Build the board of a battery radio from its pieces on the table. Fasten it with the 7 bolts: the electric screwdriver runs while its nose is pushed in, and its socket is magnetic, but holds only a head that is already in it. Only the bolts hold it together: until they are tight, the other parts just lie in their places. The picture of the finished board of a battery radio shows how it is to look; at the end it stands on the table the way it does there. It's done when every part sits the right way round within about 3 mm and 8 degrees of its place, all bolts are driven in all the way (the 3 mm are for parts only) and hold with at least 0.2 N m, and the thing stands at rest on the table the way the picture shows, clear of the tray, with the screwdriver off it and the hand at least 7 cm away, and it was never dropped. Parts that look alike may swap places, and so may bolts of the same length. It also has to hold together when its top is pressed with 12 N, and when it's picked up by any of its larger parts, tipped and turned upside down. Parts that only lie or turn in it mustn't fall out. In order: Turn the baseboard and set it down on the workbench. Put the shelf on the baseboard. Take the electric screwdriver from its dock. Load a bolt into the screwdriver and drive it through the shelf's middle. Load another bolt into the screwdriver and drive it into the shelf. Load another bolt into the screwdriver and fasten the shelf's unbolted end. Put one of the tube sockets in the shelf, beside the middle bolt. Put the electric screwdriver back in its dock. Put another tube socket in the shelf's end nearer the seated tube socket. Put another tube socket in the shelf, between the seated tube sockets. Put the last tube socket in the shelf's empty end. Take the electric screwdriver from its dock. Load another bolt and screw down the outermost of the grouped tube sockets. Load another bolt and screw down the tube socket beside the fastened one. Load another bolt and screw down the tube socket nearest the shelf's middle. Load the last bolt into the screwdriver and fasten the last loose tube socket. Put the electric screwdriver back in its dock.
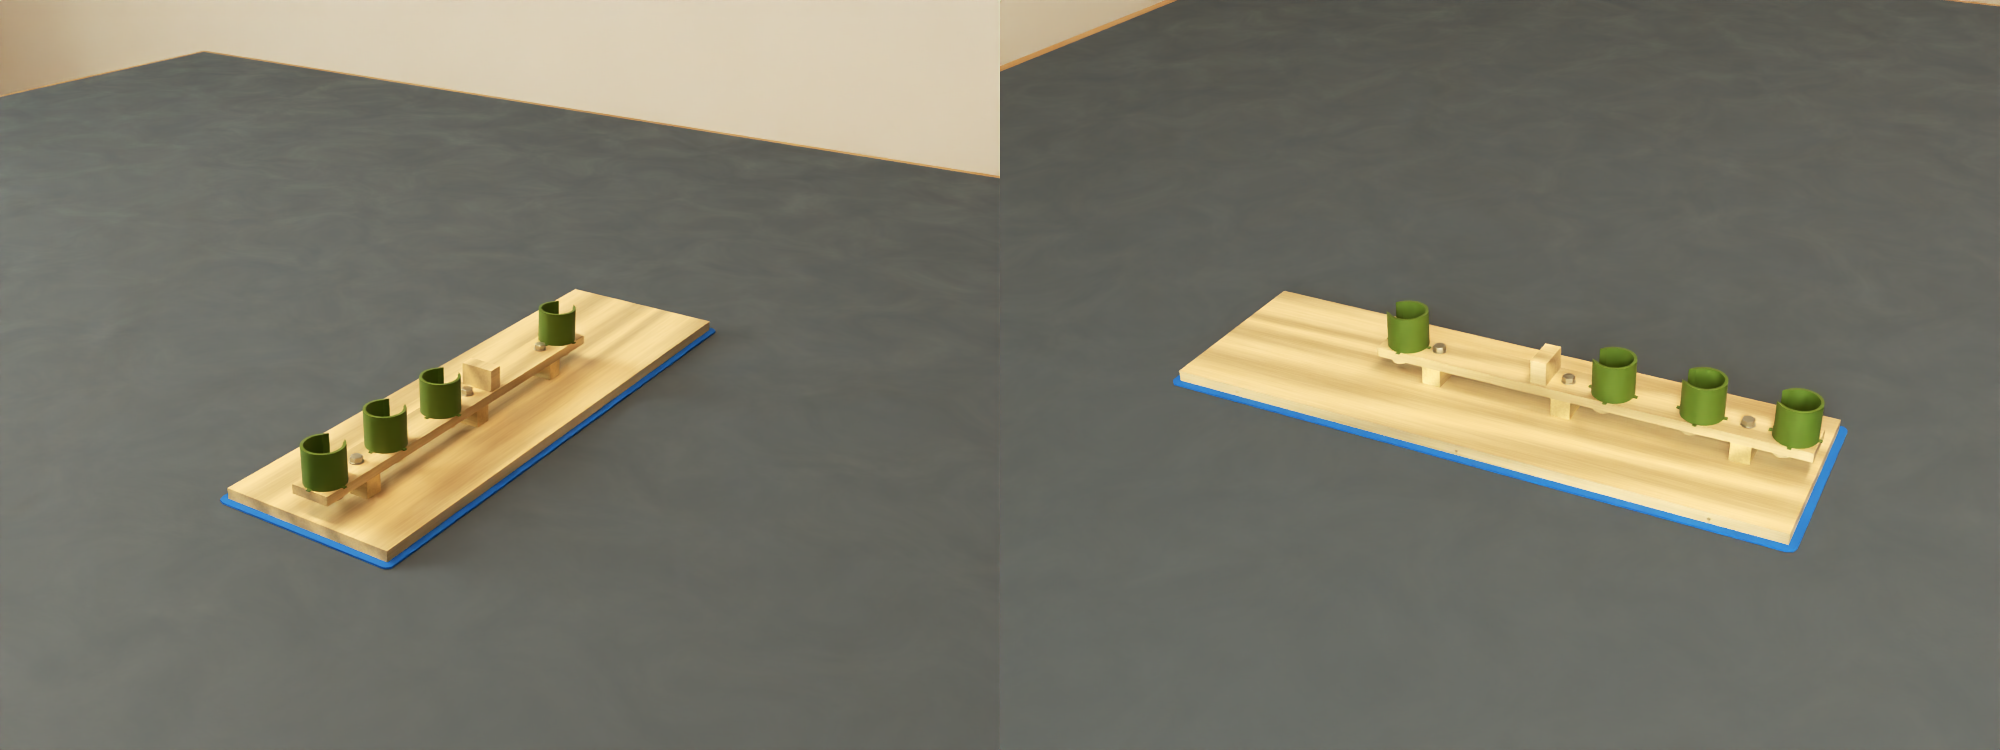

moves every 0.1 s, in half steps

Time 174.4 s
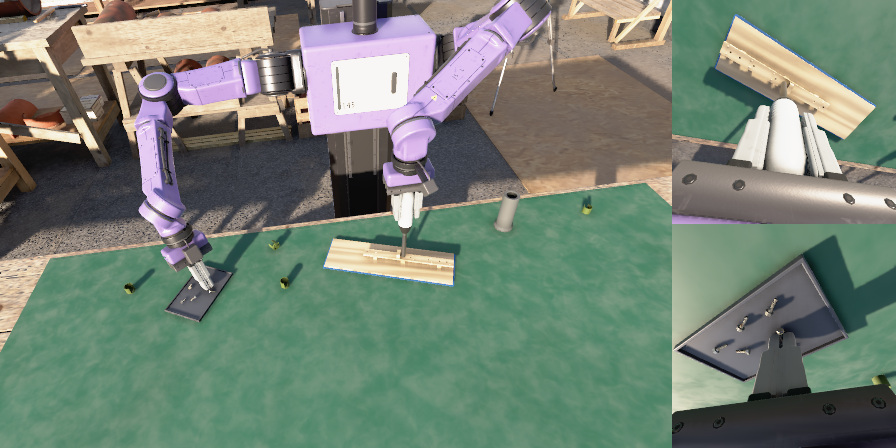C543 R406694404525593474571500570001e379613495 L525656417501600500401501488032e584570467

hold
L500508500
hold
hold
hold
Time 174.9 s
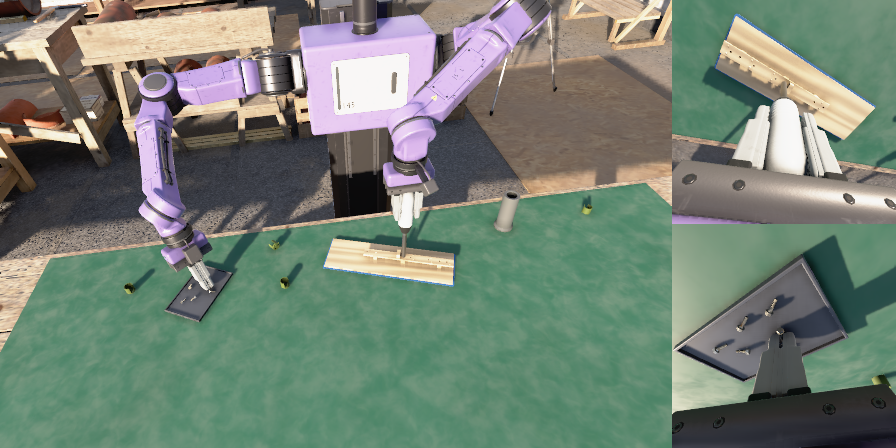C543 R406694404525593474571500570001e379613495 L525656417501600500401501488032e584570467

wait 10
R500500500 L500506500
L500504500
R498498500 L504500500502500502500
R498498502 L508496499503500506500
R496498502 L521498496504500517500
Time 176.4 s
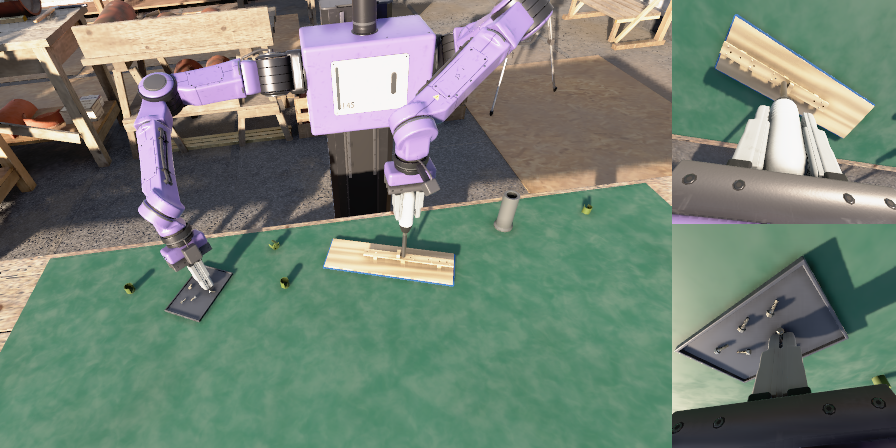C543 R405693404525593474571500570001e379613495 L526656417499600501401499489032e585570468

R498498504 L533500493507500527500
L543504491508500537500
R500500502500500500515 L549506489510500541500
R500500502500500500508 L549510489512500541500
L548512487512500541500
